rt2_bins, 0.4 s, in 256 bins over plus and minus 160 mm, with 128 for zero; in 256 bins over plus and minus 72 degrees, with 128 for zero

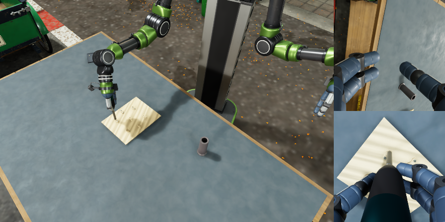R 656 -311 131, 2 1 -100, -87 -50 -2, 21, tips 0 -21 145, 12 17 146, -12 15 146. L 400 542 257, 54 -8 -84, 82 -15 55, 26, tips 0 22 146, 12 -21 147, -12 -21 147. Base. Camera 1194 251 992, -56 -28 -78, -44 90 0

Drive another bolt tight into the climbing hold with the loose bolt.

0 129 128 128 128 128 128 244 128 128 128 128 128 128 128 128 128 128 128 128 128 128 128 203 128 128 128 128 128 128 128 128 128 128 128 128
